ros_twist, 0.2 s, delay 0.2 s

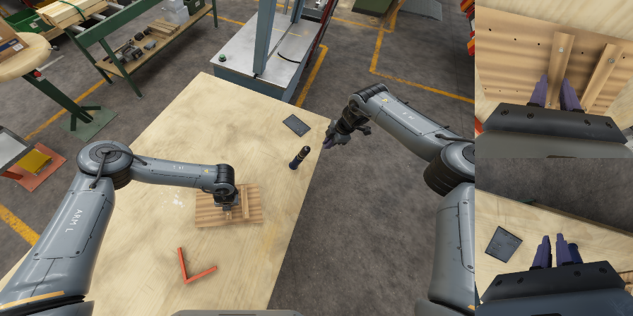R 606 -422 143, 1 -1 -100, -100 1 -1, 14. L 352 45 37, -1 0 -100, 7 -100 0, 28. Base. Head 0 64. Camera 222 0 785, 44 0 -90, 0 -100 0

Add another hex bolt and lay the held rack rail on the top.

right_twist: {linear: {x: 0.000, y: 0.000, z: 0.000}, angular: {x: 0.00, y: 0.00, z: 0.00}}
right_gripper: {position: 0.014}
left_twist: {linear: {x: -0.007, y: 0.003, z: -0.002}, angular: {x: 0.00, y: 0.00, z: 0.00}}
left_gripper: {position: 0.000}
cmd_vel: {linear: {x: 0.000, y: 0.000}, angular: {z: 0.00}}
head: {pan: 0.00, tilt: 0.00}
